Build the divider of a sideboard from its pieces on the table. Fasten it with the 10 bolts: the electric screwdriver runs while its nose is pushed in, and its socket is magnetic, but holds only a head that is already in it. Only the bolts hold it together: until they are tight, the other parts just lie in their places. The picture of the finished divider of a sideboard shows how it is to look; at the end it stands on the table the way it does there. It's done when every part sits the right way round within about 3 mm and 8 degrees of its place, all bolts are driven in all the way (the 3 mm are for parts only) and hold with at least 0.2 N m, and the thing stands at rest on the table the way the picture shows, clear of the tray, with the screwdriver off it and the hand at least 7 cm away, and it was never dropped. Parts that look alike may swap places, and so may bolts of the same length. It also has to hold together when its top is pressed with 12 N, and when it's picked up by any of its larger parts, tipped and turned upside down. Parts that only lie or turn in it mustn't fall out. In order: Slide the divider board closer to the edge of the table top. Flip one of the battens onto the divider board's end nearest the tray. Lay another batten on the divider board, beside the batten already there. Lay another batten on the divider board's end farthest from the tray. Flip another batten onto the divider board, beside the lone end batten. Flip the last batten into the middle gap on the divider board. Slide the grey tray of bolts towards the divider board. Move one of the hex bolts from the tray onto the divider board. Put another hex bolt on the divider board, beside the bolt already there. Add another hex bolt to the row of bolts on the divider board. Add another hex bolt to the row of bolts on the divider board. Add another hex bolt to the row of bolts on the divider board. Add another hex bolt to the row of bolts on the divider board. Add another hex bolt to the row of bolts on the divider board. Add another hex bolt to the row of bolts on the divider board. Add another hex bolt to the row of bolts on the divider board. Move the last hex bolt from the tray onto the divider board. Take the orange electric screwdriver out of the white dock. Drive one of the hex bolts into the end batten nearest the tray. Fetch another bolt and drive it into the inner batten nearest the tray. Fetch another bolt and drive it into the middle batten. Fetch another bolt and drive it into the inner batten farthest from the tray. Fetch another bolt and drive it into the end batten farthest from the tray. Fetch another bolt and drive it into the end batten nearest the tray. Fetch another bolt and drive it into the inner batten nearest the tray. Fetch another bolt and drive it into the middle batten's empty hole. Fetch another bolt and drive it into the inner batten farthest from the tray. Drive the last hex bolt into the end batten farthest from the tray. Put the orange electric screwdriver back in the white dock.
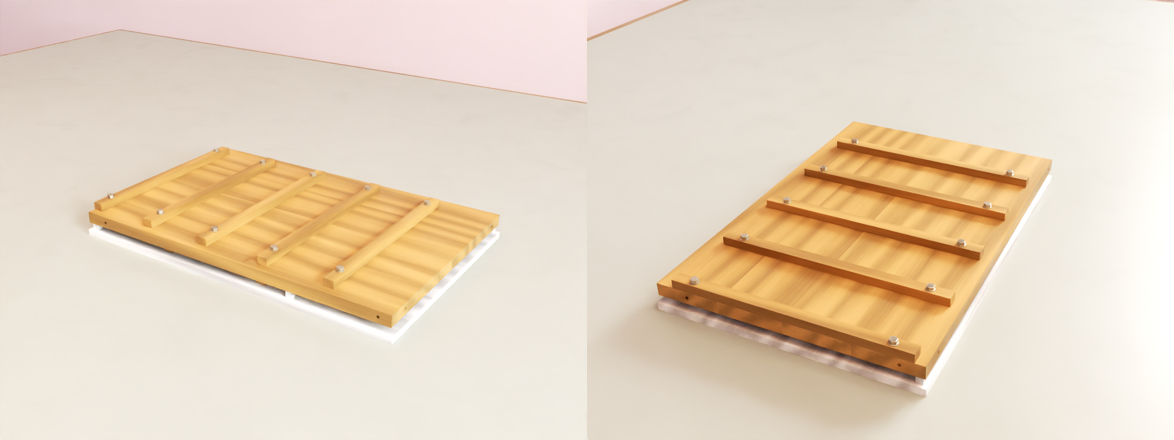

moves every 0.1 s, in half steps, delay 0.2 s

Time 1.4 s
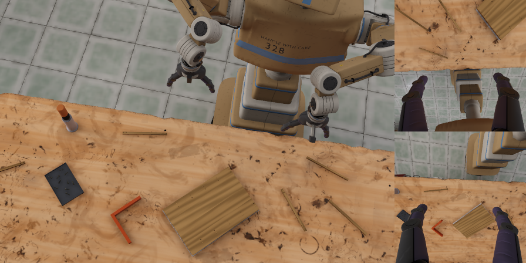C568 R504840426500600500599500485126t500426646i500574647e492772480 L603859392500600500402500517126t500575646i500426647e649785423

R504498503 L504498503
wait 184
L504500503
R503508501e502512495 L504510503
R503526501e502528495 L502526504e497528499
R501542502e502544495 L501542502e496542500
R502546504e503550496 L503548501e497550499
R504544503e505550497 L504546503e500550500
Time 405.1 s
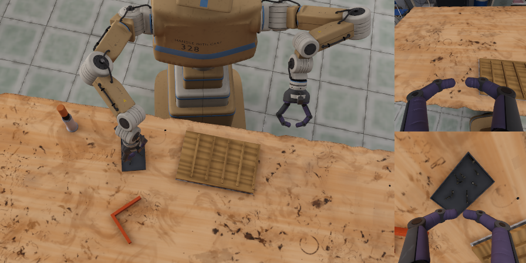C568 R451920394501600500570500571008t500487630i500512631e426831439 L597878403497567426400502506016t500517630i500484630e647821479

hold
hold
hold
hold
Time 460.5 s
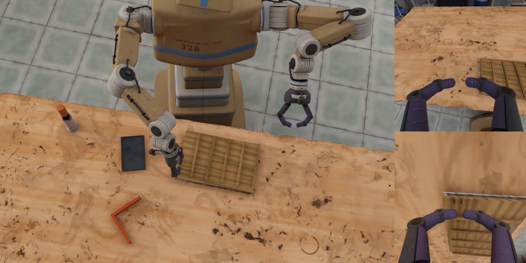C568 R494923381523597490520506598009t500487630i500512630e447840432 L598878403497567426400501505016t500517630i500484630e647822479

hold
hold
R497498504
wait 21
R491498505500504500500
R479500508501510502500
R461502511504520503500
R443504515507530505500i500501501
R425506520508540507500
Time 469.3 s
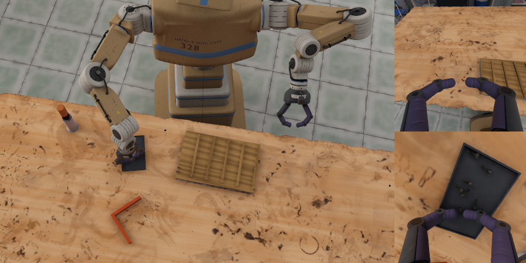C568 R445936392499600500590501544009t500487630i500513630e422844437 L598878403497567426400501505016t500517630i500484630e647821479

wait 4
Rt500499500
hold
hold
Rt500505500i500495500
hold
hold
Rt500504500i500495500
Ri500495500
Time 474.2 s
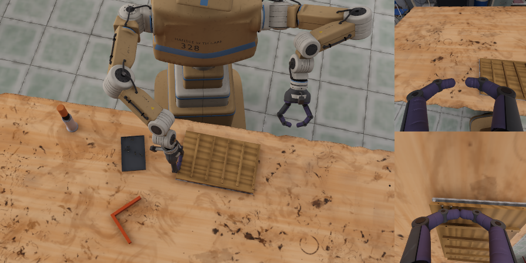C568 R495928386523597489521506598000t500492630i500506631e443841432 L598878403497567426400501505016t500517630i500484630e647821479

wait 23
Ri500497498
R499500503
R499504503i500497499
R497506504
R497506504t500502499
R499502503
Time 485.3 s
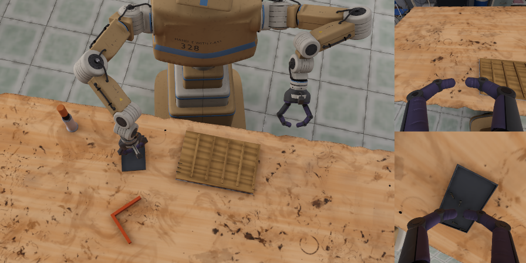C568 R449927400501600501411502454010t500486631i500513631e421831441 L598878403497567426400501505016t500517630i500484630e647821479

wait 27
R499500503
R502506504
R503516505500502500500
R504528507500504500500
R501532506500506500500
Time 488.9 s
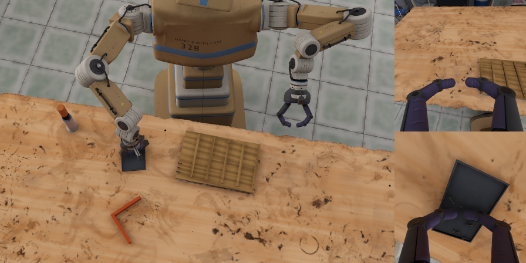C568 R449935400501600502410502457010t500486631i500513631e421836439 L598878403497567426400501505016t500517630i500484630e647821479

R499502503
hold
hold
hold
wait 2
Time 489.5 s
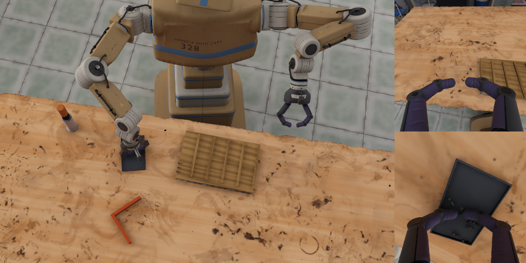C568 R449936400501600501410502457010t500486630i500513630e420838439 L598878403497567426400501505016t500517630i500484630e647821479

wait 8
Rt500505500i500495501
Ri500495500
R499500503
R499498503t500504500i500495500
hold
Rt500503500i500496500
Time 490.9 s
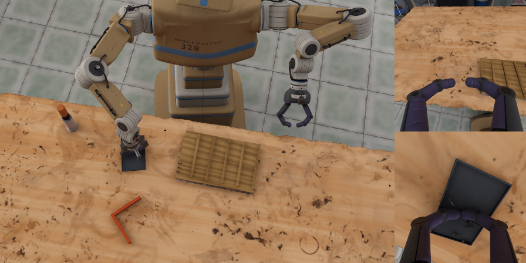C568 R449936400501600501410502457000t500491630i500508630e420838439 L598878403497567426400501505016t500517630i500484630e647822479

Rt500500499i500498499
Ri500497498
Rt500501498
Rt500503499i500497499
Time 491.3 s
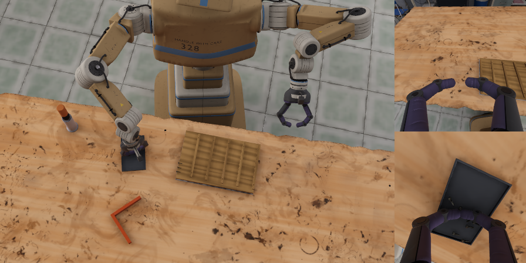C568 R449936400501600502410502457000t500492630i500506631e420838439 L598878403497567426400501505016t500517630i500484630e647821479

Ri500497499
hold
hold
hold
hold
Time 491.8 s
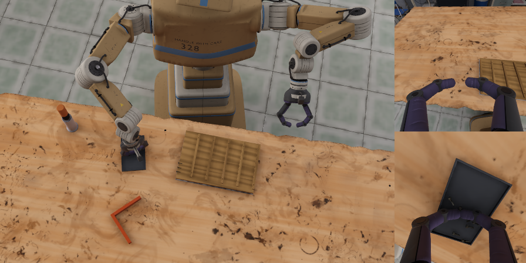C568 R449936400501600502410502457000t500493630i500506630e420838439 L598878403497567426400501505016t500517630i500484630e647821479

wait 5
R498496501
R498488501
R501478502
R506468504499506498500i500496498
R513462503499516498500
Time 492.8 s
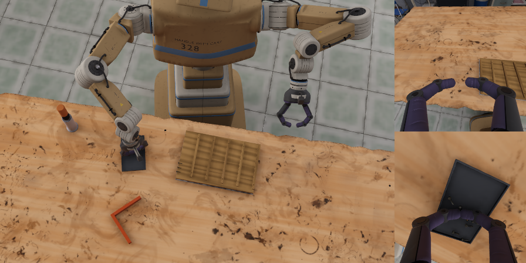C568 R449934400501600502410502457000t500493630i500506631e420838439 L598878403497567426400501505016t500517630i500484630e647821479

R526468498498534496500
R540478495497552495500
R551490494496568493500
R556496492498578492500
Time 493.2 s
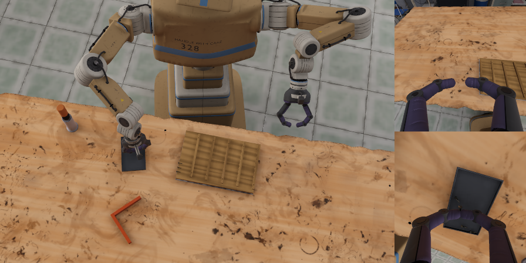C568 R454928400504600500403503474000t500493630i500506631e420835440 L598878403497567426400501505016t500517630i500484630e647821479

R560498490501582488500
R560498490501582488500
R558498491503582487500
R561500492504582485500
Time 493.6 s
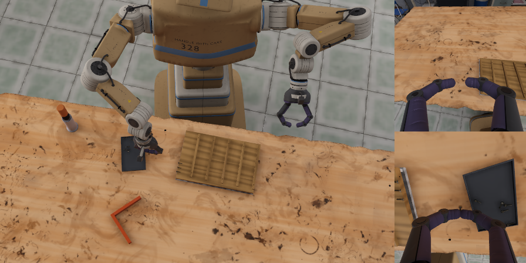C568 R466927397509600496406510532000t500493630i500506631e424838437 L598878403497567426400501505016t500517630i500484630e647821479

R560500490504582487500
R556498492506582486500
R558494491510582484500
R561494492512582483500
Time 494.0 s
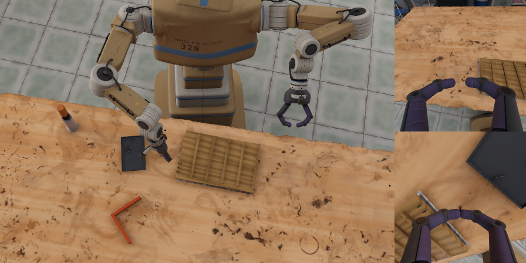C568 R479927394514599492443515581000t500493630i500506631e430843434 L598878403497567426400501505016t500517630i500484630e647821479

R555498493510574484500
R546500494511564486500
R534504496508548489500
R523508497505532493500
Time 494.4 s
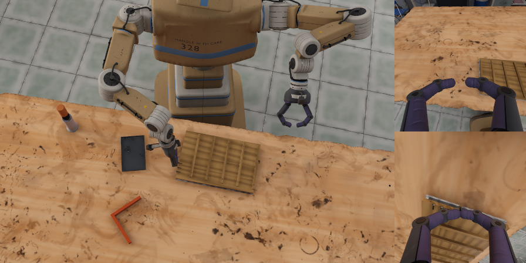C568 R492927392521597490498510599000t500493630i500506631e436848432 L598878403497567426400501505016t500517630i500484630e647821479

R511508499502516495500
R502506499499506498500
R498504501
hold
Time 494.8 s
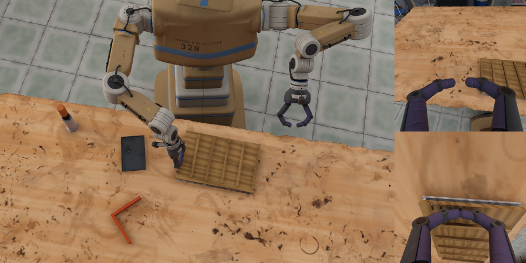C568 R496929391523597489519506598000t500493630i500506631e440851432 L598878403497567426400501505016t500517630i500484630e647821479

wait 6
Rt500502499
hold
hold
hold
hold
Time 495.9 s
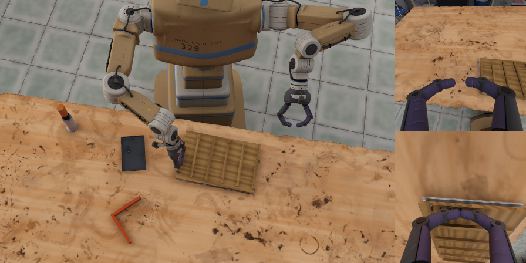C568 R496930390523597489520507598000t500493630i500506631e440851432 L598878403497567426400501505016t500517630i500484630e647821479

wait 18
Rt500501499
R496498500
R493498499
R494500501i500497498
R496502502
R499500503
R501498502
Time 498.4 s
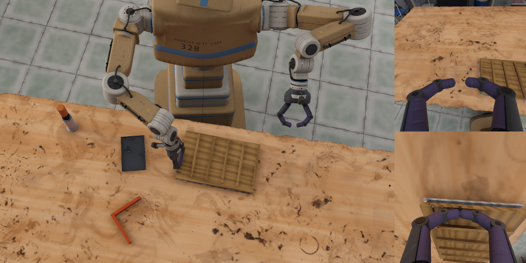C568 R496930390523597489520507598000t500492630i500506631e439852432 L598878403497567426400501505016t500517630i500484630e647821479

R503498501
R503498501
R503498501
hold
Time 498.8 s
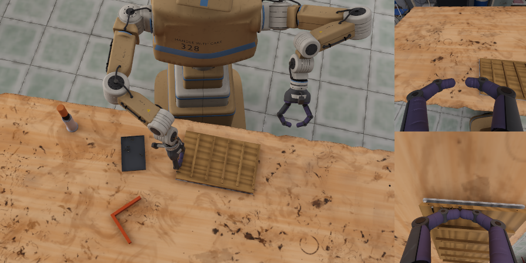C568 R496930390523597489520507598000t500492630i500506631e440852432 L598878403497567426400501505016t500517630i500484630e647821479

hold
hold
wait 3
Rt500501500i500498499
Rt500501500i500499500
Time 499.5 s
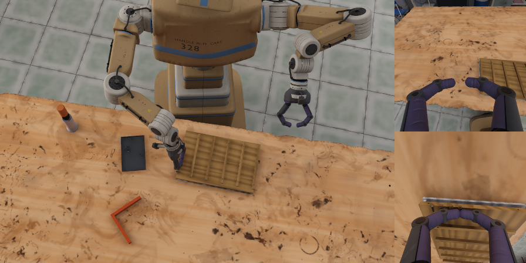C568 R496930390523597489520507598000t500492630i500506631e440852431 L598878403497567426400501505016t500517630i500484630e647821479

Rt500499500i500501500
Rt500496500i500504500
R499498503
Rt500498500i500503500
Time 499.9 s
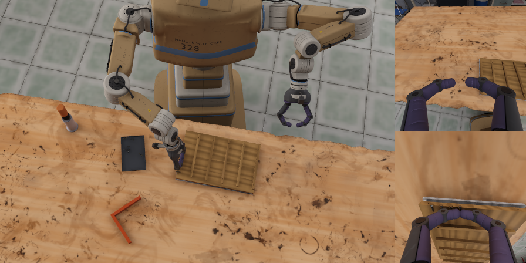C568 R496930390523597489520507598000t500492630i500506631e440852431 L598878403497567426400501505016t500517630i500484630e647821479

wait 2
Ri500501500
hold
R497496504t500499500i500502500
R497492504i500501500
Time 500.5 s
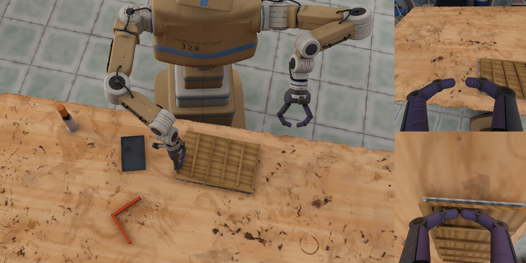C568 R497930390523597489520507598004t500489630i500509630e441852431 L598878403497567426400501505016t500517630i500484630e647821479

R498488501i500502500
R498484501t500499500
R499478503t500499500
R497472504t500499500e505474502
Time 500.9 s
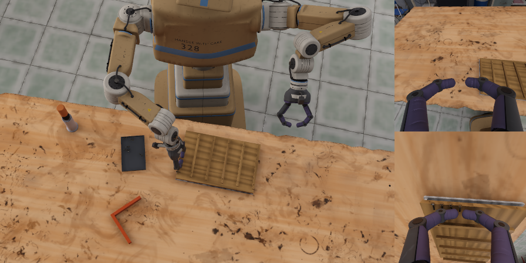C568 R497929390523597489520507598006t500488630i500511630e440851431 L598878403497567426400501505016t500517630i500484630e647821479

R496472502 Le498500496
R496482502e505480502
Le499508498
hold
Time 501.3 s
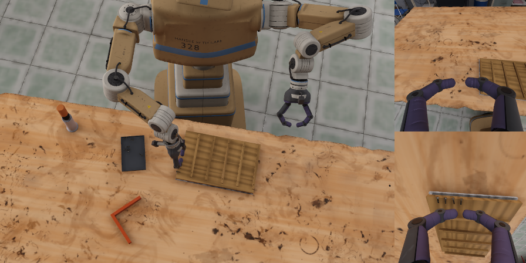C568 R496924390523597489520507598008t500487630i500512630e440847432 L598879403497567426400501505016t500517630i500484630e647820479

hold
hold
hold
R499498503
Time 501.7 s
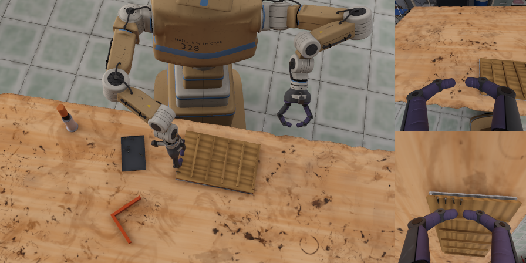C568 R496924390523597489520507598008t500487630i500512630e440847432 L598878403497567426400501505016t500517630i500484630e647821479

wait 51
R497498504502502499500
R495498503502508499500
R491498505504518500500e500494500
R483498506509536500500e496486502 Le498502496
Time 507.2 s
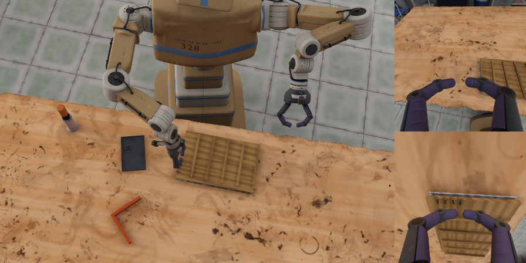C568 R496924390523597489521506598008t500487630i500512630e440847432 L598878403497567426400501505016t500517630i500484630e647821479

R476496505511552499500
R470494506513566498500e492488502
R466500508515574499500e493488504 Le500502496
R466498508515578499500e490490503
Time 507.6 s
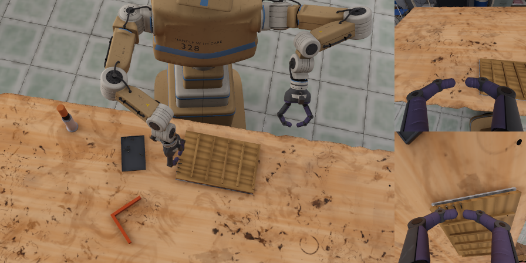C568 R492924391520597489550499587008t500487630i500512630e439845432 L598878403497567426400501505016t500517630i500484630e647821479

R465504511517578498500e490498503
R464498509515578499500 Le499502498
R461502511513580500500t500499500i500501500e488496504
R462500508513580500500e489484505
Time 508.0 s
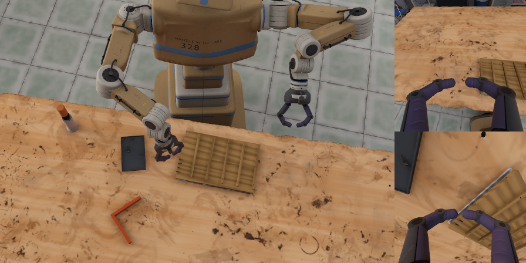C568 R485924392515598491589491544008t500487630i500512630e435843433 L598878403497567426400501505016t500517630i500484630e647821479

R462494506511580499500e492482506
R463500507512580501500e493492504
R464496505511580499500
R465498506511580499500e493492504
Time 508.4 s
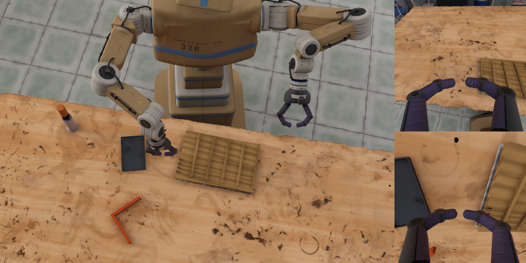C568 R477925394510599493598489484010t500486630i500513630e432841434 L598878403497567426400501505016t500517630i500484630e647822479

R464498509510580502500e496484504
R464496509510580502500e496488504
R465498506507580501500e493494504
R465500506507580501500e492498502
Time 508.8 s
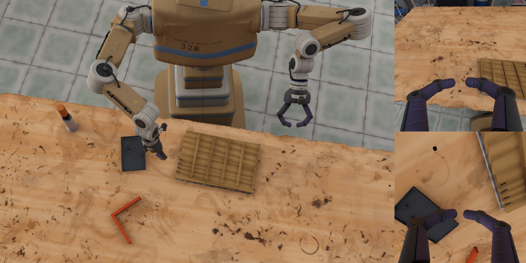C568 R469924395506600496571493430010t500486630i500513630e429838436 L598878403497567426400501505016t500517630i500484630e647822479

R464500505505576502500
R478500505504546503500
hold
R499498503500502500500
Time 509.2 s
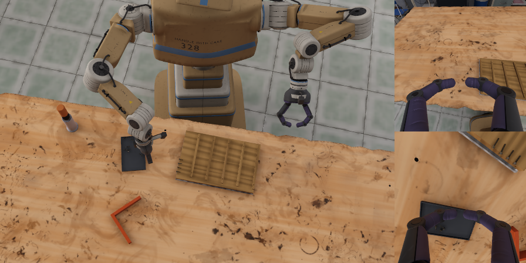C568 R462925396503600498524498403010t500486630i500513630e426838437 L598878403497567426400501505016t500517630i500484630e647821479

hold
hold
R495496503500506500500
R484498504503536501500e501498502
R473500505504564503500e499496503
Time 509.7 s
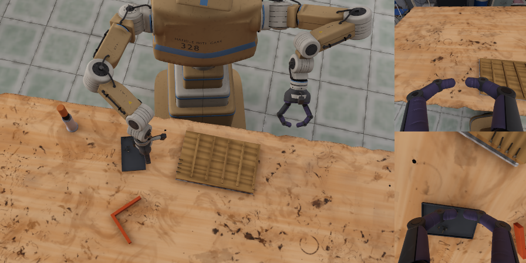C568 R462925396503600499521498402010t500486630i500513630e426838436 L598878403497567426400501505016t500517630i500484630e647821479

R470498506504568503500
R471496505504562503500
R480498505503542501500
R490496503501524502500
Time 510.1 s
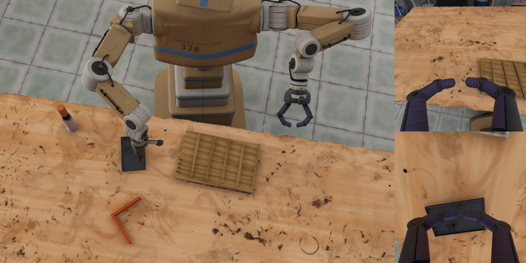C568 R457925397501600500483500402010t500486630i500513630e424838437 L598878403497567426400501505016t500517630i500484630e647822479

R496498504501512502500
hold
R499498503
hold
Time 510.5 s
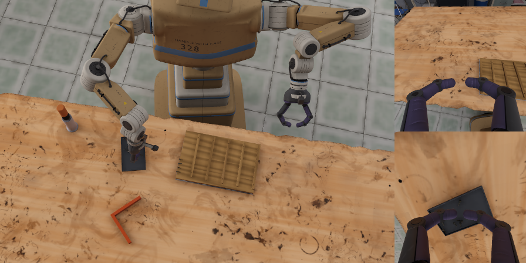C568 R455925397500600501461501408010t500486630i500513630e423839437 L598878403497567426400501505016t500517630i500484630e647822479

hold
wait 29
R499504503
R498512505
R499524507499504498500
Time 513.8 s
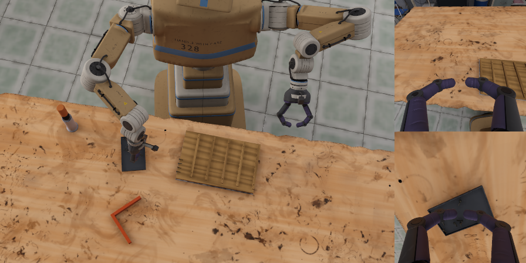C568 R455925397500600502461502408010t500486630i500513630e424839437 L598878403497567426400501505016t500517630i500484630e647822479

R499534507499506498500
R499534507500504500500e506516495
R500526504
R501516502
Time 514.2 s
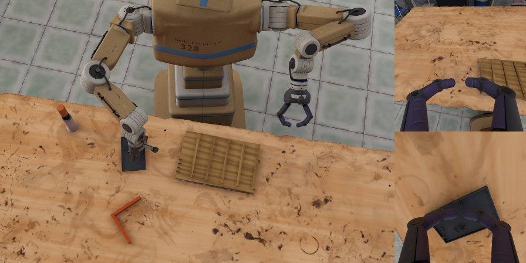C568 R455932398501600502459502409010t500486630i500513630e423843437 L598878403497567426400501505016t500517630i500484630e647822479

R499512503
R497506504
hold
hold
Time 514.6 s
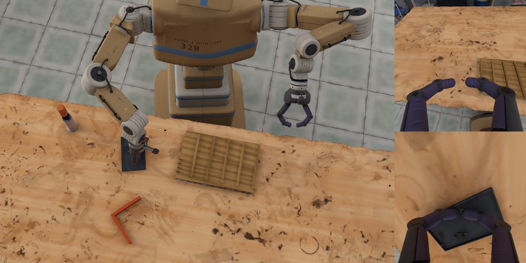C568 R455936398501600502459502409010t500487630i500513630e423844436 L598878403497567426400501505016t500517630i500484630e647821479

R499500503
Ri500500501
hold
hold
hold
Ri500501501
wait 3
Rt500500501
hold
Rt500502501i500499501
Rt500505500i500495500
hold
Rt500504500i500495500
Rt500503500i500496500
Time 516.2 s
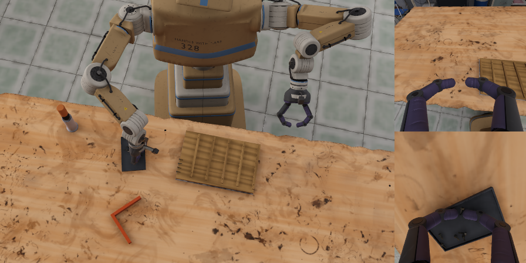C568 R455936398501600502459502409006t500489630i500512631e423845437 L598878403497567426400501505016t500517630i500484630e647821479

Rt500503501i500496501
Rt500499500i500499500
Rt500500499i500498498
hold
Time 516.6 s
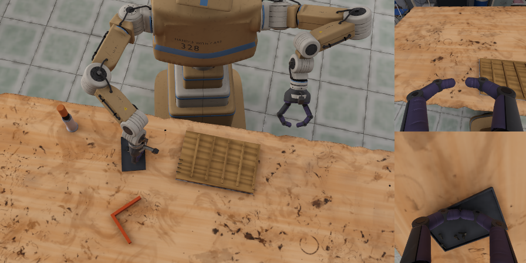C568 R455936398501600502459502409000t500493630i500507630e423845437 L598878403497567426400501505016t500517630i500484630e647821479

Rt500502499i500497499
hold
hold
hold
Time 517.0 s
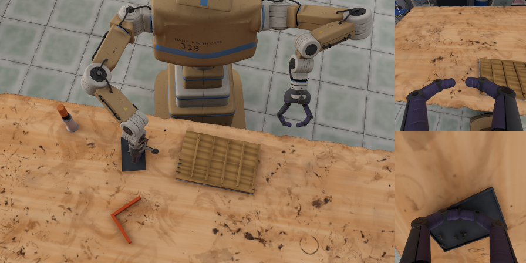C568 R455936398501600502459502409000t500492629i500507630e423845436 L598878403497567426400501505016t500517630i500484630e647821479

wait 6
R499498503
R499496503
R500486504
R502474504
R505466502499490498500t500502499
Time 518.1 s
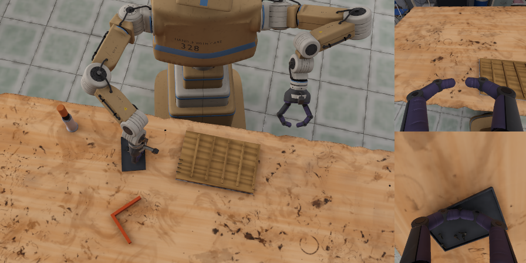C568 R455936398501600502459502409000t500492630i500506630e423845437 L598878403497567426400501505016t500517630i500484630e647821479

R509466500499476498500i500497498
R518472500497456499500
R527480500496438497500
R533488499496424496500
